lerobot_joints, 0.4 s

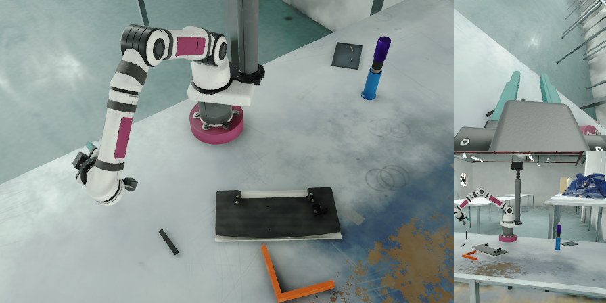R joints 11 51 85 -87 112 73, 309 -249 172, -62 -65 -43, -76 40 51, 31. Camera 812 264 857, -63 -18 -76, -21 98 -6
{"j1.pos": 11.1, "j2.pos": 51.0, "j3.pos": 84.8, "j4.pos": -86.6, "j5.pos": 112.2, "j6.pos": 73.2, "grip.pos": 39}

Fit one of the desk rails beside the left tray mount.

{"j1.pos": 15.5, "j2.pos": 60.7, "j3.pos": 66.0, "j4.pos": -73.1, "j5.pos": 115.4, "j6.pos": 95.7, "grip.pos": 39}
